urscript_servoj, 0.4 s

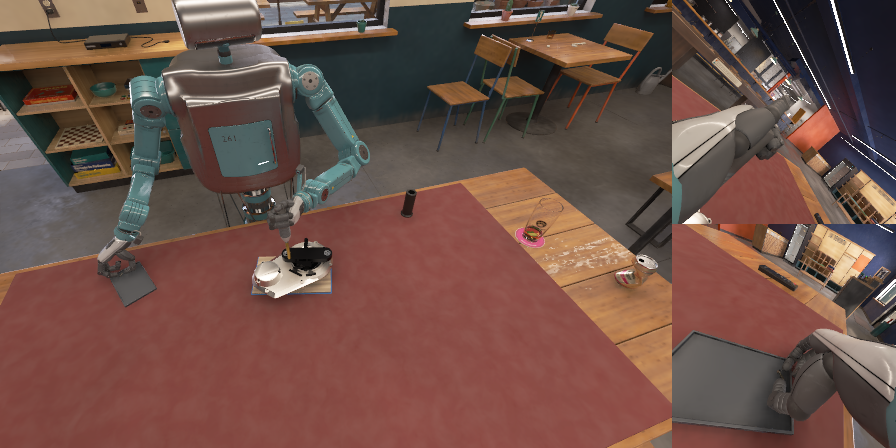R joints -19 22 12 118 -13 -76 91, 324 -471 0, 26 0 -97, 13 -99 3, 8, tips 18 31 107, 18 63 108, 7 44 74. L joints 26 31 -44 110 32 -2 94, 485 0 281, 8 -99 12, -99 -9 -10, 0, tips 67 -94 80, 22 -41 76, 5 -42 75. Torso joints 312. Base. Camera 1105 17 850, -67 21 -71, 29 96 1
servoj([-0.3376, 0.3894, 0.2048, 2.0509, -0.2253, -1.3302, 1.5968]) # right
rq_move(234) # right
set_thumb([0.018, 0.031, 0.107]) # right
set_index([0.018, 0.063, 0.108]) # right
set_middle([0.007, 0.044, 0.074]) # right
servoj([0.4599, 0.5413, -0.7683, 1.9250, 0.5551, -0.0393, 1.6378]) # left
rq_move(255) # left
set_thumb([0.067, -0.094, 0.080]) # left
set_index([0.022, -0.041, 0.076]) # left
set_middle([0.005, -0.042, 0.075]) # left
set_torso([0.312])
set_base([0.000, 0.000, 0.0000])

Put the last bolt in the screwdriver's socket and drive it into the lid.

servoj([-0.3356, 0.3871, 0.2017, 2.0394, -0.2282, -1.3202, 1.5989]) # right
rq_move(240) # right
set_thumb([0.017, 0.032, 0.106]) # right
set_index([0.018, 0.061, 0.107]) # right
set_middle([0.007, 0.044, 0.075]) # right
servoj([0.4610, 0.5422, -0.7762, 1.9140, 0.5589, -0.0262, 1.6408]) # left
set_thumb([0.064, -0.096, 0.080]) # left
set_index([0.022, -0.043, 0.071]) # left
set_middle([0.005, -0.043, 0.070]) # left
